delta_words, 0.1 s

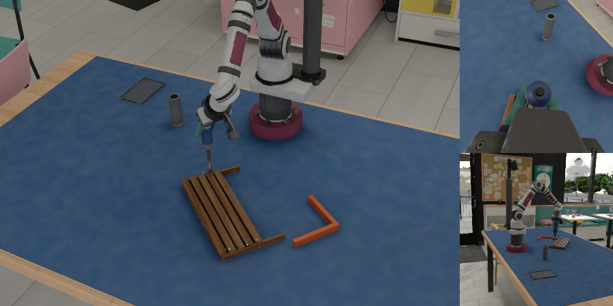R -123 963 1343, -28 82 50, 87 0 48, 30. Camera 1130, -3 61 79, 100 6 0

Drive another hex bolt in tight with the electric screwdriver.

R down 3 away 1 tipaway 0 close 30
